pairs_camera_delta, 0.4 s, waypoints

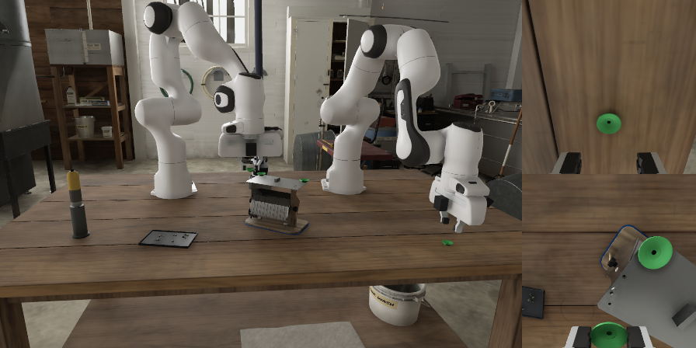R -34 -25 1145, 0 96 26, 100 -2 9, 29. L 547 142 1031, -1 96 26, 9 26 -96, 46. Camera 473, 1 -96 -27

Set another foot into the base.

R: position x=-1 y=+25 z=+6 grip=-29
